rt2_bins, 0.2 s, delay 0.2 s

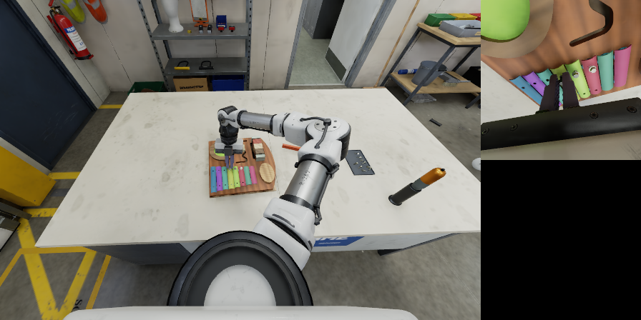R 709 46 51, -30 1 -95, -5 -100 0, 7. Base. Head 0 52. Camera 245 0 681, 62 0 -79, 0 -100 0

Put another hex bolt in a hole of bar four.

0 128 128 127 128 130 128 243 128 128 128 128 128
